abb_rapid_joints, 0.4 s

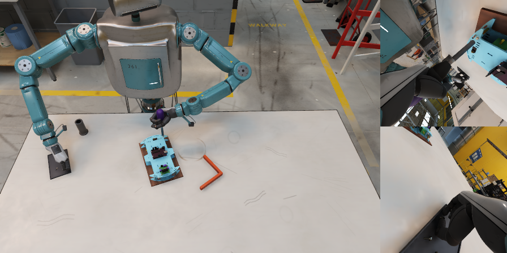R joints 75 63 -108 83 100 -11 -31, 521 -375 -1, 13 -6 -99, 80 60 6, 4, tips 17 33 105, 18 61 107, 6 44 74. L joints 46 57 -69 119 -50 19 10, 425 57 179, 74 -65 -15, 67 73 15, 0, tips 36 -65 102, 20 -35 71, 6 -35 71. Torso joints 294. Base. Camera 1229 234 1148, -64 0 -77, 1 100 -1
T_ROB_R: MoveAbsJ [75.5,63.2,-108.0,82.8,99.6,-10.8,-30.9], vmax, fine, tool0;
T_ROB_R: g_MoveTo 4.1;
T_ROB_R: Set_thumb [17.1,33.2,105.3];
T_ROB_R: Set_index [18.1,60.8,107.2];
T_ROB_R: Set_middle [6.0,43.7,73.8];
T_ROB_L: MoveAbsJ [45.9,57.3,-68.7,119.5,-49.6,19.5,10.0], vmax, fine, tool0;
T_ROB_L: g_MoveTo 0.0;
T_ROB_L: Set_thumb [36.4,-65.0,102.0];
T_ROB_L: Set_index [19.6,-35.2,71.4];
T_ROB_L: Set_middle [5.6,-34.9,70.7];
Set_torso [294.3];
Set_base [0.0,0.0,0.0];

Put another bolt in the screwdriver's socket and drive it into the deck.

T_ROB_R: MoveAbsJ [75.2,63.2,-108.0,82.7,99.6,-10.6,-31.0], vmax, fine, tool0;
T_ROB_R: g_MoveTo 0.0;
T_ROB_R: Set_thumb [18.1,38.2,103.3];
T_ROB_R: Set_index [18.8,54.8,105.8];
T_ROB_R: Set_middle [6.1,43.7,68.5];
T_ROB_L: MoveAbsJ [46.5,57.4,-69.2,119.6,-49.9,19.4,10.7], vmax, fine, tool0;
T_ROB_L: Set_thumb [33.6,-75.0,95.7];
T_ROB_L: Set_index [21.6,-46.2,55.4];
T_ROB_L: Set_middle [6.3,-42.8,52.7];
